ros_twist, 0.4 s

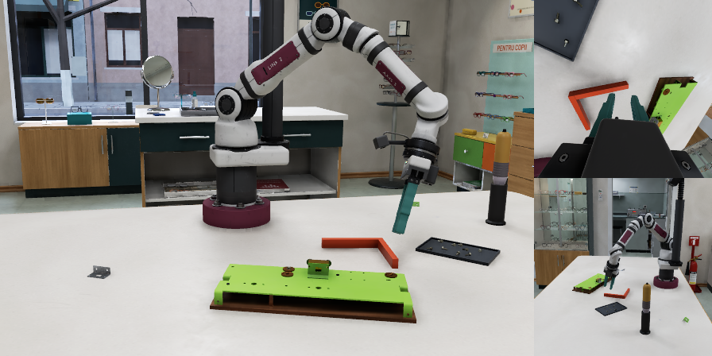R 372 257 74, 20 -33 -92, 90 -31 31, 29. Camera 1318 -231 385, -95 22 -20, 23 97 1

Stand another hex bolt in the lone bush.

twist: {linear: {x: -0.082, y: 0.201, z: -0.021}, angular: {x: 0.73, y: 0.14, z: -0.57}}
gripper: {position: 0.029}
